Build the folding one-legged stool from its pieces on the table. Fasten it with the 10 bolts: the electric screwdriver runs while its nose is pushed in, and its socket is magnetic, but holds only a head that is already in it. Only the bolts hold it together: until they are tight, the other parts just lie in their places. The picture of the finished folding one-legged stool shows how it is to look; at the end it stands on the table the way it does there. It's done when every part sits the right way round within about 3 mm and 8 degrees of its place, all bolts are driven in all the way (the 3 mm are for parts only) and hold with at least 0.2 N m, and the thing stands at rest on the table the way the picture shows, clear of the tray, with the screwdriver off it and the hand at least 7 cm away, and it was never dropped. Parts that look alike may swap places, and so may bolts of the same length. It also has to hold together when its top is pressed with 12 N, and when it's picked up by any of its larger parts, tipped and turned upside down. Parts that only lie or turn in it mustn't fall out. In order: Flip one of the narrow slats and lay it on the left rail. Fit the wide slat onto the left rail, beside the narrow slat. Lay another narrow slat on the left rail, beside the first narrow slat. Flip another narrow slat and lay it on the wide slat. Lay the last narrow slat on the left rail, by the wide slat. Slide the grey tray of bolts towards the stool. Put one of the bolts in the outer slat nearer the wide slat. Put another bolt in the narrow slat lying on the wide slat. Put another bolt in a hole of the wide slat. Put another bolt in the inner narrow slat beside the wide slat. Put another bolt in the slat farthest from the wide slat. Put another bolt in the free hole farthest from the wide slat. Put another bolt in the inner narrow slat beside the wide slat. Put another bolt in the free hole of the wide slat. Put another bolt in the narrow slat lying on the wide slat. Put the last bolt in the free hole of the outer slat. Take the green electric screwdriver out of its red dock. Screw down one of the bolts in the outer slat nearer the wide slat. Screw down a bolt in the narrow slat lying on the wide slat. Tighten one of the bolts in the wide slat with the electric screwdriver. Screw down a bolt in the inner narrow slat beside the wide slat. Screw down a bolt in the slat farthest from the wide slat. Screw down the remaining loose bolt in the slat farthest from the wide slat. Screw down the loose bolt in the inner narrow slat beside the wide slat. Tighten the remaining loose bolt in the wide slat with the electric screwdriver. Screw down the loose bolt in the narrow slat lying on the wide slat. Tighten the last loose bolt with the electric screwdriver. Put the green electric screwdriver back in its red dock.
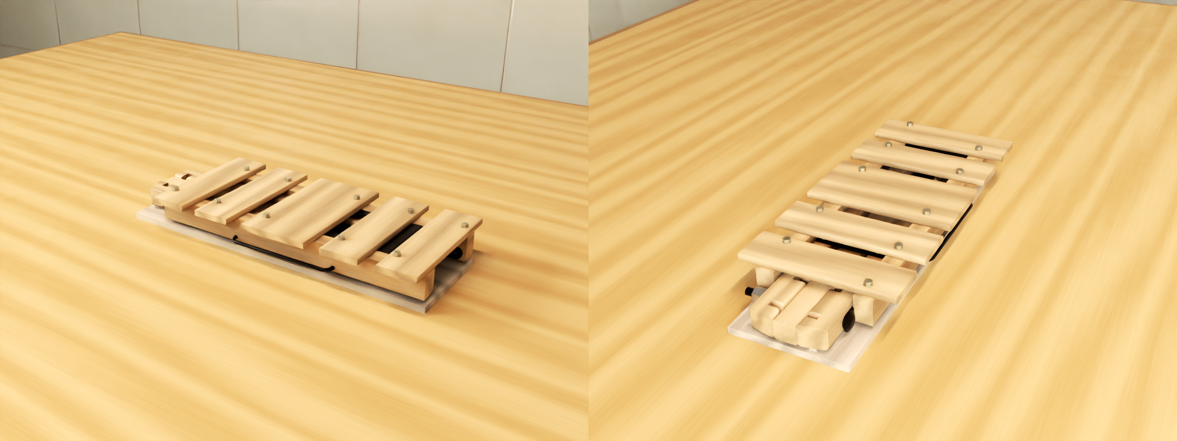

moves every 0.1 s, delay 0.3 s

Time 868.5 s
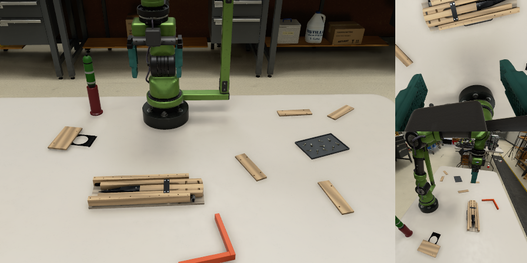C534 R474595453500600500400500498094e470550530

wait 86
R501500500500500500489
R506505503500499500500
R514511506500497500470
R525517509500495500500
R533522512500494500469
R537528516500493500500
R537532519500493500497
R537534518500493500500
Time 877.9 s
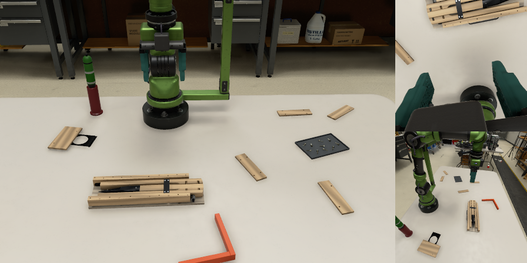C534 R480599455500600500400500494069e471549532

R536536515500493500500
R535537513500493500500
R535538513500493499500
R535538513500494499500
R534539513500494500500
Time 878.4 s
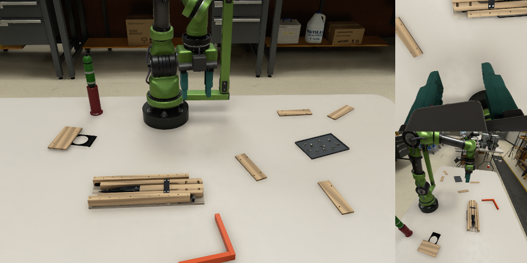C534 R500617464499600500402499481051e472549536

R533541512500494500500
R533542511500494499500
R533542511500494499500
R532542512500494500500
R529538512500495500500
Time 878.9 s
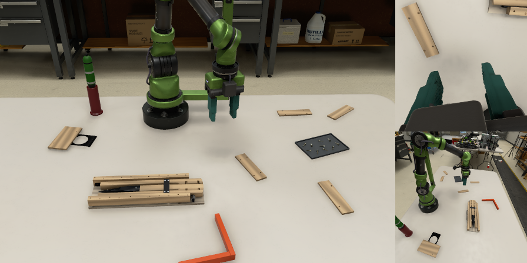C534 R518638471499600500405499469051e477550529

R523534510499495499500
R516525507
R511516505500498499500
R506507502
R503503500500499500500
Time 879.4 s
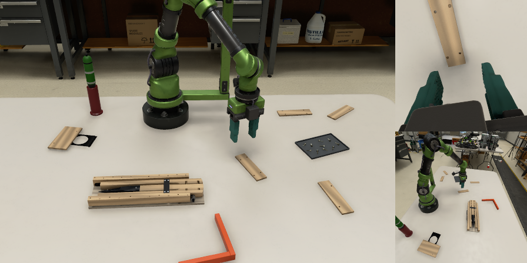C534 R534659477500600500408500460051e486555517

hold
hold
hold
hold
hold
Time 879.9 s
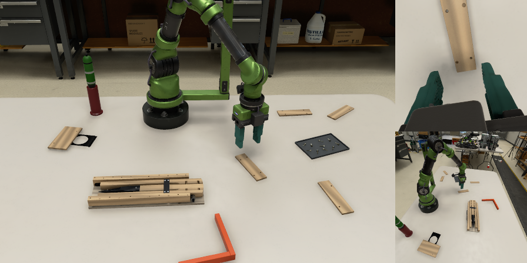C534 R537663478500600500409500458051e489557514

hold
R500502501
R498509504498500499500
R496518508496500498500
R494524509495500498500
R493526509496500498500
R494522506497500498500
R497517504498500499500
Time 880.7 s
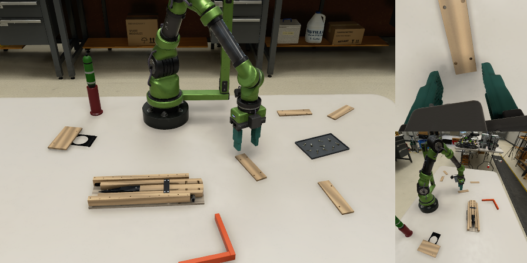C534 R536668480502600496409500458051e489557515

R499515502
R499513501
R499507500
hold
R500500499500500500478
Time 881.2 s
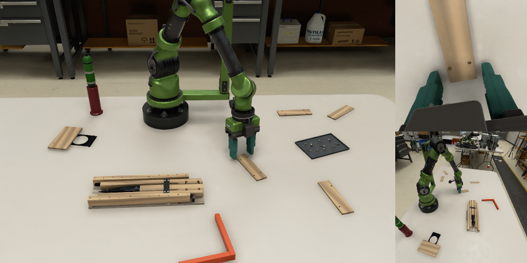C534 R534679482504600492409500458051e493559513

hold
hold
hold
hold
hold
hold
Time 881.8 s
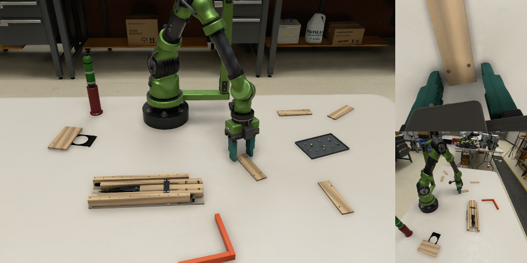C534 R534680482504600492409500458043e494559512

R500500500500500500493
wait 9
R500493500
R500483500
R497473501503500502500
R491467505509500505500
R484467511517500508500
R477472517525500511500
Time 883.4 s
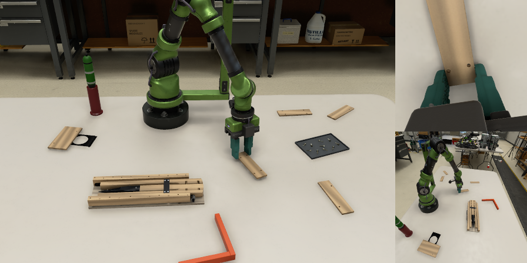C534 R534677482504600492409500458035e492558513

R474477519529500513500
R474480519531501514500
R473482519531501514500
R473484519530500514500
R472485519530500514500
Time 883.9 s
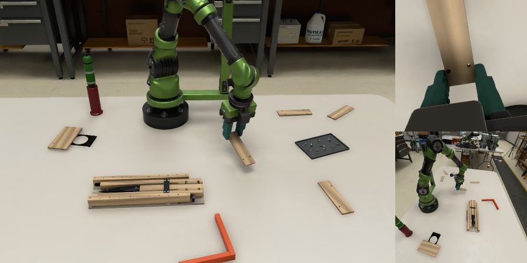C534 R524661488489596525409500458035e485556513

R472487520530500515500
R472488521530500515500
R472489522530500514500
R472490521530501513500
R474491519529501513500
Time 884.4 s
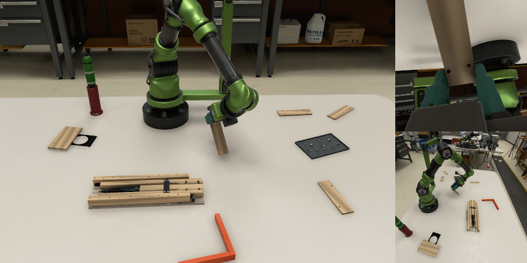C534 R510652499469564570409500459035e487564500

R483498507522500510500
R496509490512499506500
R506513477499500500500
R511510472488500495500
R511508470480499491500
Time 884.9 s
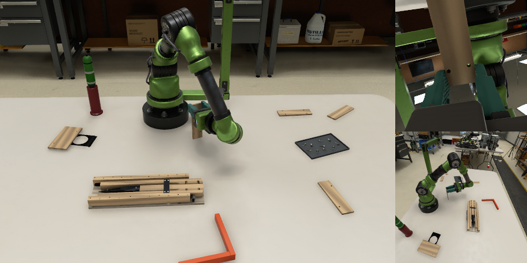C534 R497648508460514591408500460035e486577486

R511509471477499490500
R511510473477500490500
R510511475478500491500
R509512478478500491500
R509514480478500490500
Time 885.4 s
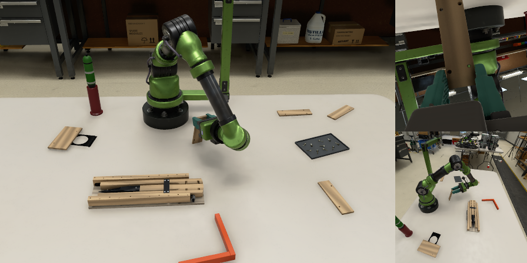C534 R502653494462534586409501459036e487578485

R509515481478500490500
R508515483478500491500
R507516485478500491500
R507518487479500490500
R506520489479500490500
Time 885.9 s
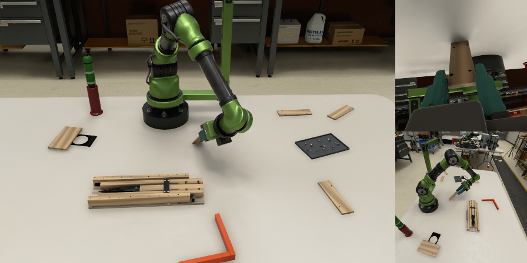C534 R507660482471570565409500459035e485570492

R505520491479500491500
R504519492480500492500
R502517493483499492500
R501516494485499493500
R501516495486500494500
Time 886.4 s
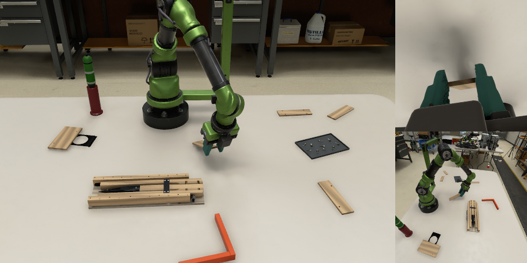C534 R510670476485593533408500460036e482563500

R501515497488500495500
R502511498490500495500
R502507499493500497500
R501503499496500498500
R500501499498500499500
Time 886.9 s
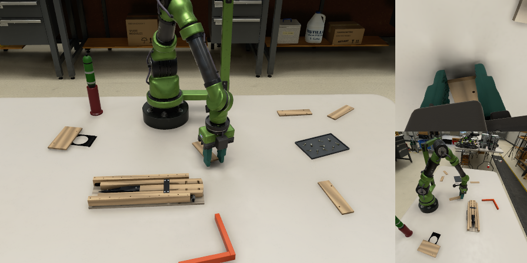C534 R511678473497600507408500460035e482560505

hold
hold
hold
hold
R500500500500500500514
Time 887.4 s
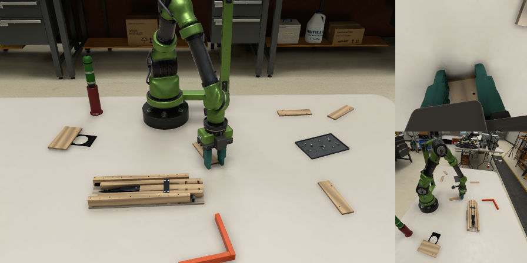C534 R512680473500600500408500460035e482559506

hold
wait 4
R498499505
R494496512
R490494521
R487496528
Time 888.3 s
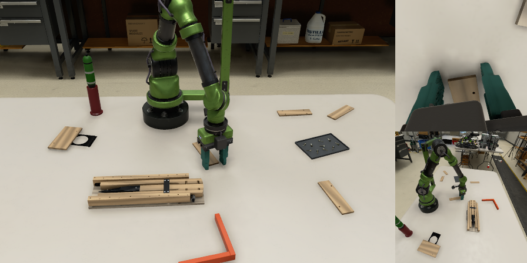C534 R511680473500600500408500460049e482559506

R487498528
R490499522
R494500514
hold
hold
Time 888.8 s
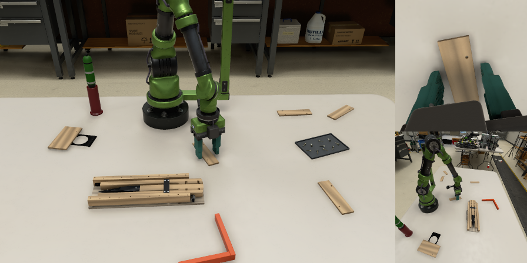C534 R506678485500600500408500460049e479555515

R500500500
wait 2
R500501500
R500505500
R500507501500499500481
R500505501
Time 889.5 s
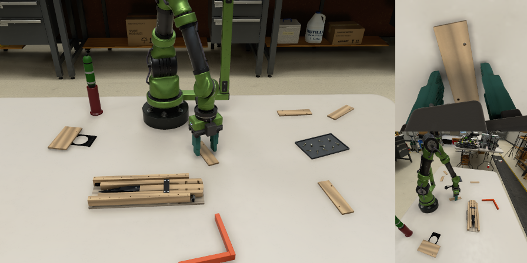C534 R505678487500600500408500460049e479554517

hold
hold
hold
hold
hold
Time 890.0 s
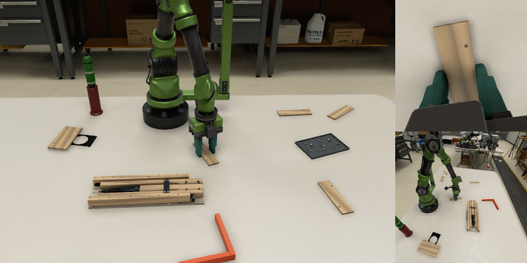C534 R505680488500600500409500459035e480555515

R500501500500500500493
hold
R500501500500500500504
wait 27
R500495500
R500484500
R497471496500501500500
R493461488500503500500
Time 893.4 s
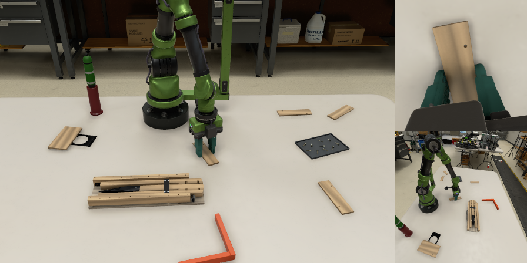C534 R505680488500600500409500459035e480555515

R486462477500505500500
R477471465500507500500
R469481458500509500500
R465486458500511500500
R462491461500512501500
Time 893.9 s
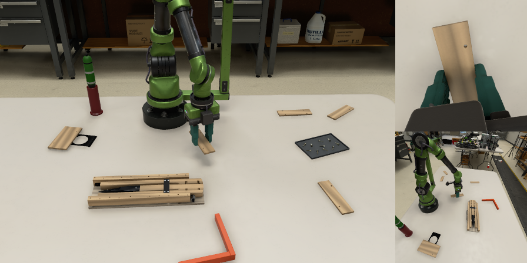C534 R501664481500600500407500464035e474550527

R459497461500512501500
R460503463500511500500
R464506466500510500500
R472506472499508500500
R482504480499505501500
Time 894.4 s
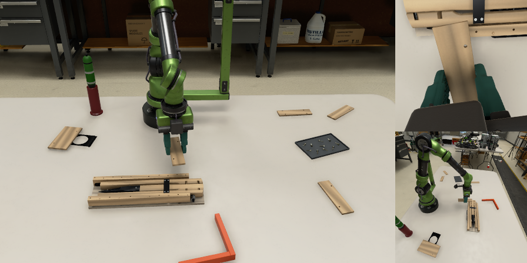C534 R481659459500600500401500483035e470552520

R491502488499503501500
R495500494
R498499497
hold
hold
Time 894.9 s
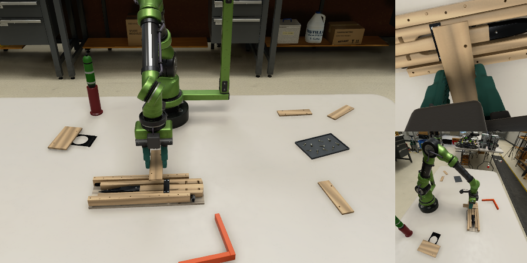C534 R470661448500600500400500494035e467556510

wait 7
R501503498
R506508493
R510513488e498509483
R512516485
R510516487
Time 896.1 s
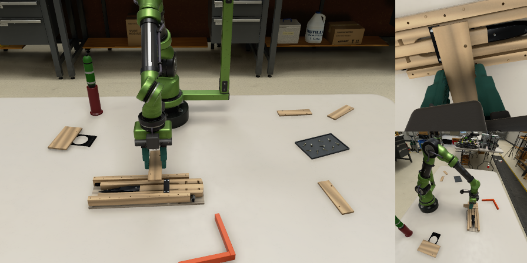C534 R470661447500600500400500494035e467556509

R507513491
R504510495
R502509498
R501508500
R500505501
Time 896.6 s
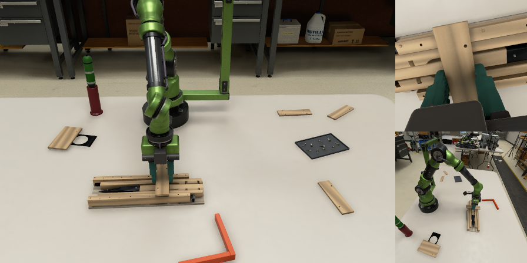C534 R475669441499600500400499494035e467561501

R499502501
hold
R499500500
hold
R500501500
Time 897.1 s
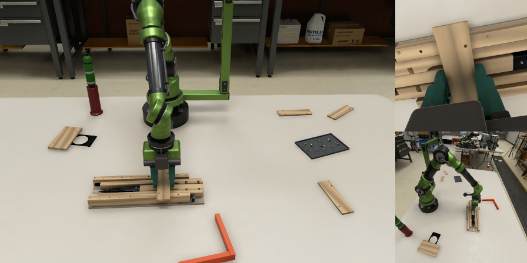C534 R475672441500600499400500494035e467563499

R501501500
R502501501
R501501502
hold
R500501501501500499500
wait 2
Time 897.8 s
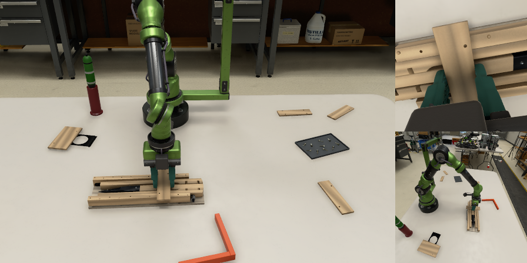C534 R475672441499600499400499494035e467563499

hold
hold
hold
hold
R500501501500500500514
R500501501500500500506
R500500501
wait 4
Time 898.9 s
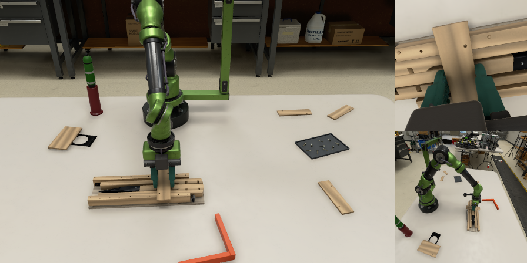C534 R475672441500600500400500494039e467563499

hold
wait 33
R500496499
R500485499
R497475501500503500506
R490470507500510500500
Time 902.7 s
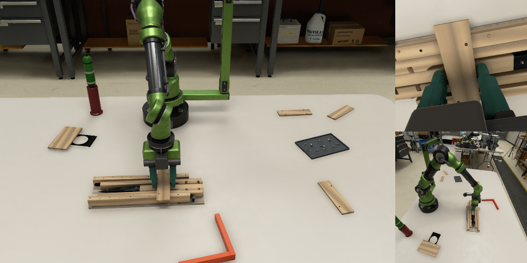C534 R475672441500600500400500494041e467563499

R483473513500519500518
R477480519500527500500
R473487521501531500513
R471491521501533500500
R470494521500533500507
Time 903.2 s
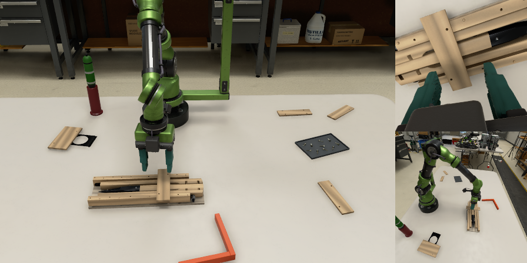C534 R470659445500600499401500513059e467557507

R469496521500533500500
R468497521500533500504
R467498520501533500500
R467499520501533500500
R467498520500533500500
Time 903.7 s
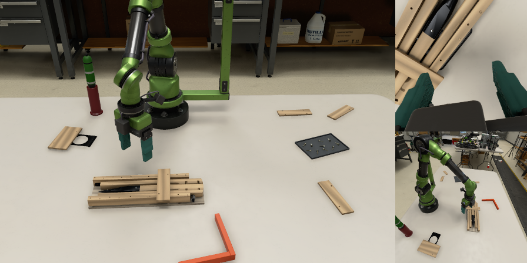C534 R454655456500600500426501568080e465553518

R468498520500533501500
R468497519500533501500
R469498520500533500500
R469499521500533500500
R470501522501533500500
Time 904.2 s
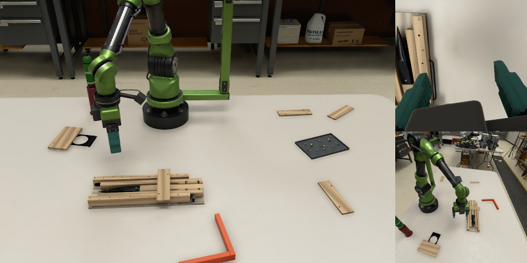C534 R437654467500600500479500598080e464551524

R471502523501533500500
R470503524500532500500
R469504523500532500500
R468504523500533500500
R469505522500533501500
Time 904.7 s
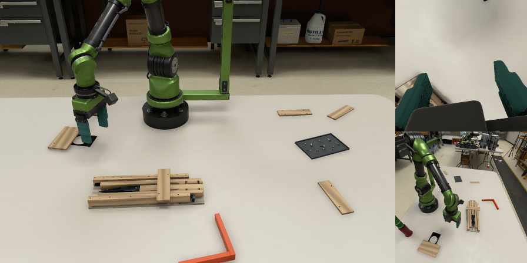C534 R421654479500600500539500592080e461551526

R470507521500533501500
R470509521501533500500
R469509522500533500500
R470508522500532500500
R471507522500531501500
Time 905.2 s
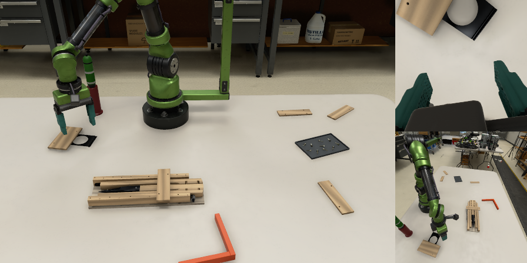C534 R405657491500600500585500553080e457552524

R472506520500529501500
R476505517500524500500
R484504511500516500500
R491503506500510500500
R496502503
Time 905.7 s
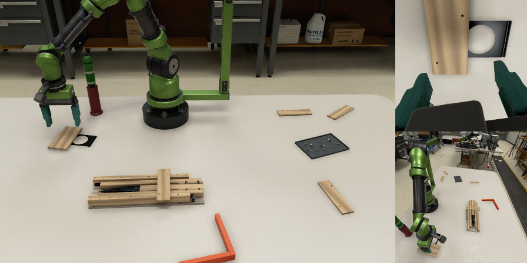C534 R389661502500600500600500498080e449555518

R498501502500502500500
hold
hold
hold
hold
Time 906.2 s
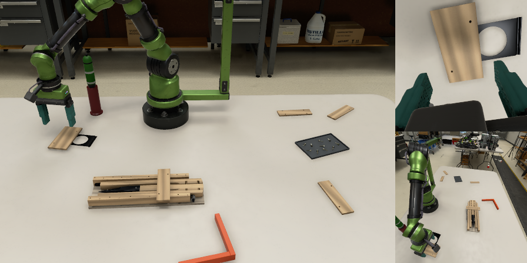C534 R386663505500600500599499485080e446557516

hold
R500502500
R502510503
R503519505
R503525506
R502526506
R501522505
R500516502500501501500e491505498
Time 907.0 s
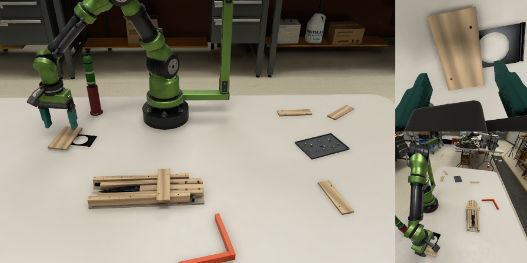C534 R386668506500600500599500485080e444558515

R500513501
R500510501
R500506501
hold
hold
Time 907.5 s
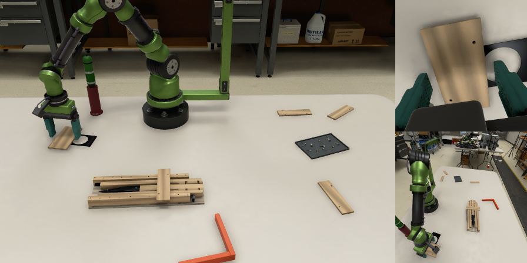C534 R387678508500600500599500484080e439562512

R500500500500500500478
hold
hold
hold
hold
hold
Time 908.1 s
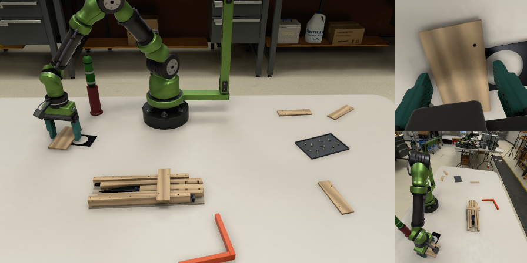C534 R387679508500600500599500484071e438563512

R500500500500500500492
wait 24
R500494500
R500485500
R502473498500497500500
R506464496500493500500
R512466491500486500500
R518478485501477499500
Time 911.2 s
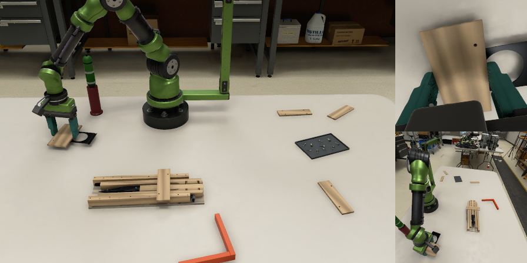C534 R387675508500600500599500484065e439561513

R521488481501470499500
R522491480500468500500
R523492480500469500500
R524493480500469500500
R523494479500469499500
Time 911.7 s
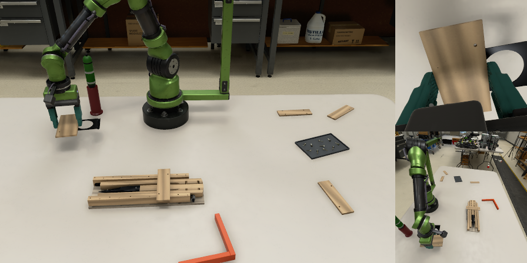C534 R395662501500600500597500523065e450555520

R522496478500468499500
R521496479500468500500
R521495480500469500500
R522495480500469500500
R523495480500469499500
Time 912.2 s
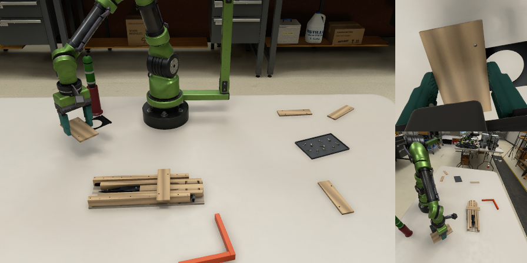C534 R407659490500600500569500573065e456552524

R523496481500469499500
R523497481499469500500
R524498481499469500500
R524499481500469500500
R524500482500469500500
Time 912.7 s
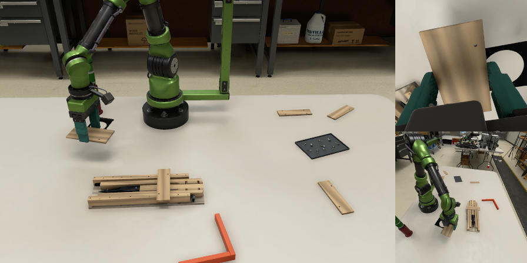C534 R419656479500600500518500598065e459551525

R524501483500469500500
R524501483500469500500
R524502482500469499500
R525503482500469499500
R525503483500469500500
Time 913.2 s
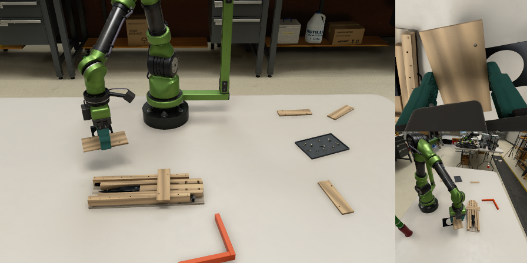C534 R432656469499600500461500592065e462551524

R525503483500468500500
R524503482500469500500
R523504481500469500500
R523505479499469500500
R522505481499471500500
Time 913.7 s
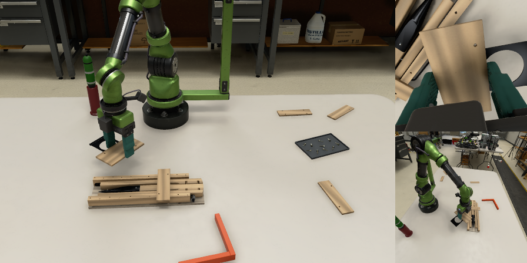C534 R445658460500600500416500555065e463553519

R520504484500474500500
R516503488500480500500
R512502492500486500500
R507501495500492500500
R503500497500496500500
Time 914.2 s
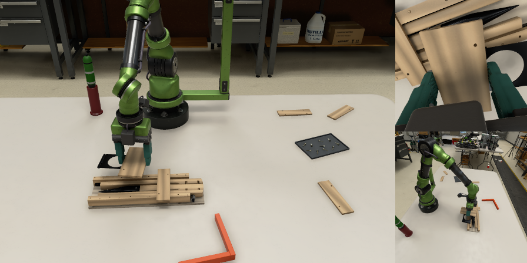C534 R456660450500600500400500505065e463555512

hold
hold
hold
hold
hold
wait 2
